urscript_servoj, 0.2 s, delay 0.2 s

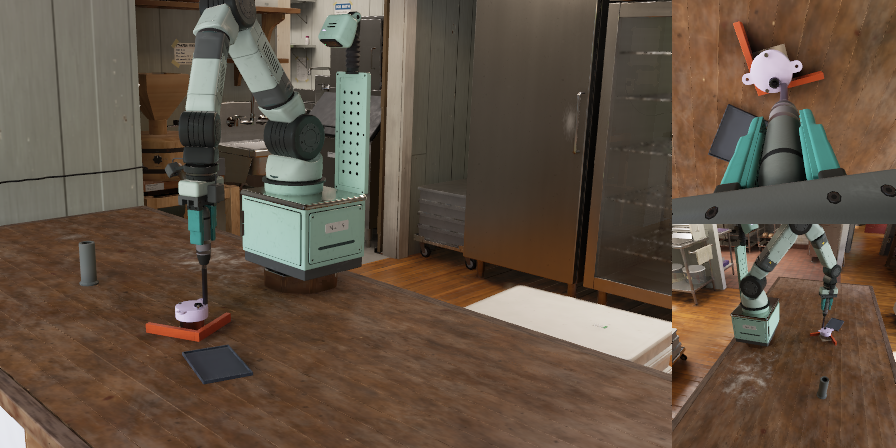R joints -3 31 25 118 -22 36 -68, 381 135 211, 0 -1 -100, -93 -36 1, 31. Camera 1214 1442 597, -66 -71 -23, -74 68 1
servoj([-0.0600, 0.5356, 0.4334, 2.0599, -0.3823, 0.6325, -1.1859])
rq_move(171)

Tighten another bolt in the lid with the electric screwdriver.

servoj([-0.0677, 0.5482, 0.4235, 2.0640, -0.3930, 0.6181, -1.1763])
rq_move(255)
